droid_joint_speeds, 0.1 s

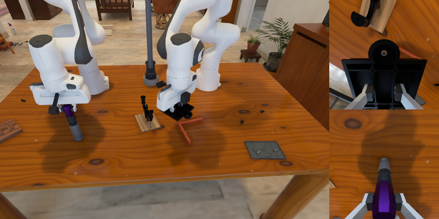R joints 3 -6 0 153 0 33 2, 475 -343 171, 0 0 -100, 1 -100 0, 32. L joints 19 6 12 136 -2 37 75, 492 102 176, 0 0 -100, -68 73 0, 33. Camera 1118 3 669, -78 6 -63, 7 100 1

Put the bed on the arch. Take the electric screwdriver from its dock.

[0.00, 0.00, 0.00, 0.00, 0.00, 0.00, 0.00, 0.70, 0.23, 0.14, 0.21, -0.16, -0.11, 0.07, -0.05, 0.70]
